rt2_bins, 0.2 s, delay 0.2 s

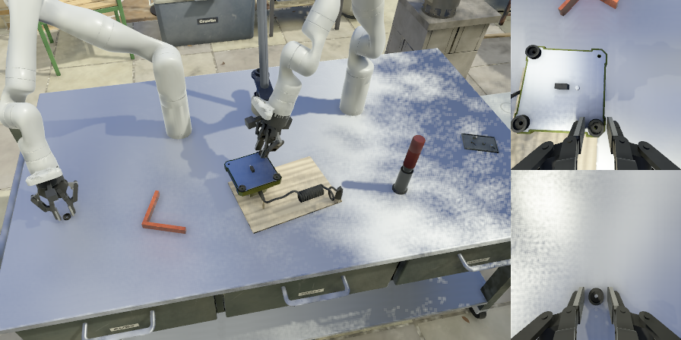R 382 -694 32, 33 10 -94, 26 -96 -1, 33. L 325 -76 123, 9 -33 -94, -97 -26 0, 31. Camera 1248 -285 1064, -66 13 -74, 20 98 0

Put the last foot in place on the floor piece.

0 128 128 127 128 128 128 158 128 128 128 128 128 128 162
